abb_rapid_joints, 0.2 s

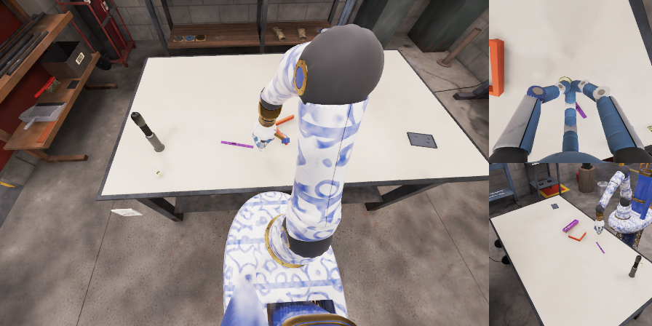R joints -11 20 -5 123 8 39 -108, 426 57 76, -2 5 -100, -31 95 6, 0, tips 0 -8 146, 7 4 147, -7 4 146. Torso joints 455. Base. Camera 5 148 701, 48 -2 -88, -5 -100 0
MoveAbsJ [-11.3,19.6,-5.2,122.8,8.0,38.9,-107.9], vmax, fine, tool0;
g_MoveTo 0.1;
Set_thumb [0.0,-8.1,146.3];
Set_index [6.8,3.9,146.6];
Set_middle [-7.2,4.0,146.4];
Set_torso [455.3];
Set_base [0.0,0.0,0.0];

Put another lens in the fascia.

MoveAbsJ [-2.8,21.5,-5.3,119.9,10.1,40.9,-117.9], vmax, fine, tool0;
g_MoveTo 0.0;
Set_thumb [0.0,-3.1,143.8];
Set_index [1.2,-0.7,143.0];
Set_middle [-2.1,-0.2,142.6];
